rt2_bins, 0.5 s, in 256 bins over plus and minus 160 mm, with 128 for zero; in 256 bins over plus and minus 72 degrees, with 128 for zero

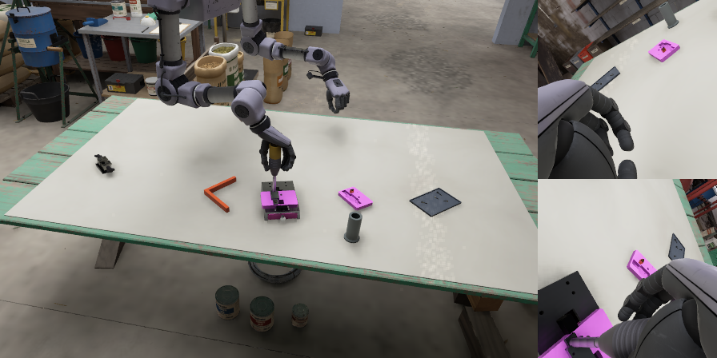R 386 -252 152, 11 -29 -95, 68 72 -14, 39, tips 15 20 124, 23 74 125, 5 74 125, -13 74 122, -34 74 109. L 420 269 120, 13 -12 -98, -76 63 -18, 1, tips 15 -35 108, 22 -58 109, 5 -44 74, -11 -40 66, -27 -37 59. Base. Camera 801 -1189 827, -34 74 -58, 90 43 1

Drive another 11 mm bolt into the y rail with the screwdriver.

0 128 128 128 128 128 128 175 128 127 128 128 123 128 128 122 128 128 121 128 129 121 128 128 128 128 128 128 128 252 128 128 128 128 128 128 128 128 128 128 128 128 128 128 128 128 128 128
